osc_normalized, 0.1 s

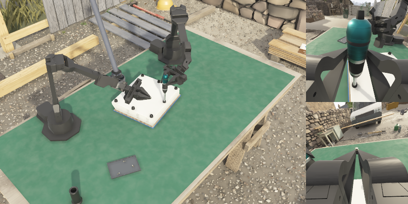R 404 -122 200, 92 34 -19, 30 -93 -23, 2. L 386 18 201, 2 -98 -22, -100 -2 1, 31. Camera 1256 -977 1271, -51 53 -67, 73 69 -1

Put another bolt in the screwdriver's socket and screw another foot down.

[-0.057, 0.117, 0.006, -0.044, -0.076, 0.151, 1.00, 0.000, 0.000, 0.000, 0.000, 0.000, 0.000, 0.19]
